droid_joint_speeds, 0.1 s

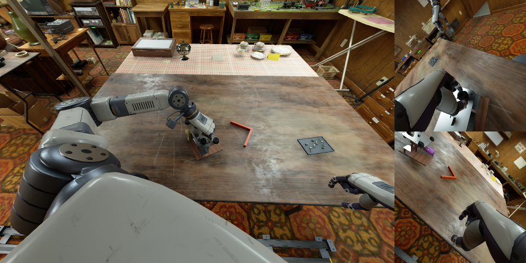R joints 15 73 -21 123 75 -58 -2, 451 -289 151, 0 0 -100, 77 64 0, 27, tips 14 18 124, 15 76 125, 6 43 74, -10 40 66, -22 40 59. L joints 39 65 -49 121 90 -62 -35, 413 198 124, 0 0 -100, -21 98 0, 11, tips 15 -29 124, 15 -66 125, 6 -45 63, -10 -43 56, -22 -42 51. Torso joints 681. Base. Head 32 52. Camera 113 40 625, 52 33 -79, 53 -85 0

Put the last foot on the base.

[0.00, 0.00, 0.00, 0.00, 0.00, 0.00, 0.00, 0.72, 0.000, 0.000, 0.000, 0.000, 0.000, 0.000, 0.000, 0.000, 0.000, 0.000, 0.000, 0.000, 0.000, 0.000, 0.000, -0.07, 0.08, 0.00, 0.11, -0.02, 0.07, 0.04, 1.00, 0.000, 0.000, 0.000, 0.000, 0.000, 0.000, 0.000, 0.000, 0.000, 0.000, 0.000, 0.000, 0.000, 0.000, 0.000, 0.000, 0.000, 0.000, 0.00, 0.00, 0.00]
